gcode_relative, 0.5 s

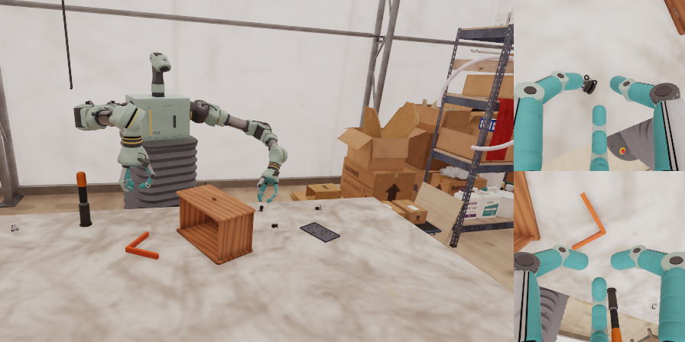R 633 -306 261, -1 0 -100, -36 -93 0, 28, tips 0 -22 133, 19 11 133, -19 11 133. L 511 327 59, 31 -57 -76, -1 -80 59, 39, tips 0 23 146, 26 -15 145, -26 -15 145. Base. Camera 1739 -616 705, -77 56 -31, 57 82 6

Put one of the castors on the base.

T1 G91 G1 X0.3 Y-0.3 Z-0.2 A0.0 B0.0 C0.0 S28.1
T2 G91 G1 X4.6 Y-5.3 Z-2.4 A24.9 B10.7 C-20.7 S30.5
T2 M100 (thumb) 0.0 -2.7 -0.1
T2 M100 (index) -3.7 2.2 -0.3
T2 M100 (middle) 3.4 2.2 -0.2
